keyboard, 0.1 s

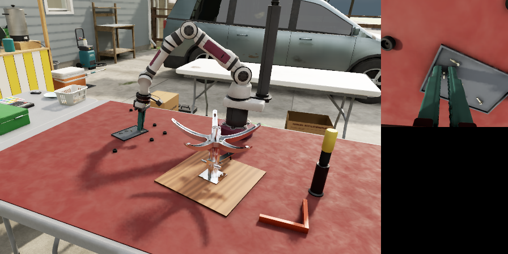R -226 537 1207, -14 99 5, -35 0 -94, 9. Camera 557, 1 40 92, 100 -3 0

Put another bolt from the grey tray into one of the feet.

> f1
